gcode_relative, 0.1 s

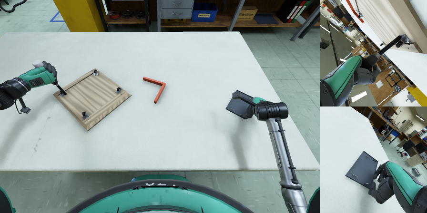R 423 -395 26, 6 -5 -100, 78 -63 8, 2, tips 18 35 106, 18 59 108, 6 43 74, -10 40 66, -22 39 59. L 592 497 147, 96 27 -9, -25 95 17, 0, tips 35 -64 102, 20 -38 67, 6 -36 67, -9 -33 63, -22 -31 60. Base. Head 0 52. Camera 110 -1 563, 55 0 -84, 0 -100 0

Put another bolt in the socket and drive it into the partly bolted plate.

G4 P0
